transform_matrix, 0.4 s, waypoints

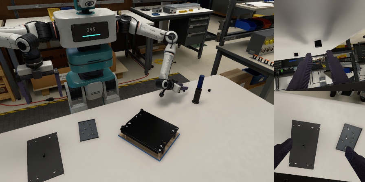R 379 -302 261, 0 0 -100, 0 100 0, 128. L 325 588 42, -15 89 -42, -99 -17 0, 36. Base. Camera 1187 -244 782, -73 38 -57, 45 89 2
right matrix: -1.000 0.000 -0.004 0.379 0.000 1.000 -0.004 -0.302 0.004 -0.004 -1.000 0.261; gripper: 0.128
left matrix: 0.068 -0.986 -0.155 0.325 -0.417 -0.169 0.893 0.588 -0.906 0.004 -0.423 0.042; gripper: 0.036
base: 0.000 0.000 0.000

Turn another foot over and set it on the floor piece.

right matrix: -1.000 -0.001 -0.003 0.379 -0.001 1.000 -0.005 -0.302 0.003 -0.005 -1.000 0.261
left matrix: 0.068 -0.986 -0.155 0.323 -0.417 -0.169 0.893 0.589 -0.906 0.003 -0.423 0.029
